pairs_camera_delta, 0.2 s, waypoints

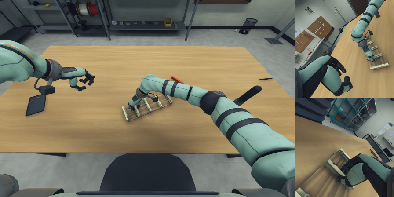R -75 61 629, 0 56 83, -91 35 -23, 8, tips 13 27 105, 18 49 105, 4 48 105. L -249 -48 426, 0 55 83, -58 68 -45, 4, tips 14 -27 91, 15 -51 92, 5 -36 62. Base. Head 0 48. Camera 579, 0 -55 -83

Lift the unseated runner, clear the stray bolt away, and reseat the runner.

R: position x=+0 y=-2 z=-3 grip=-8 thumb thumb_x=+1 thumb_y=+10 thumb_z=-3 index index_x=-1 index_y=-7 index_z=-2 middle middle_x=+0 middle_y=-5 middle_z=-2 | L: grip=-1 thumb thumb_x=+0 thumb_y=+0 thumb_z=+0 index index_x=-1 index_y=+0 index_z=+0 middle middle_x=+0 middle_y=+0 middle_z=+1 | base forward=+0 left=+0 turn_left=+0.0
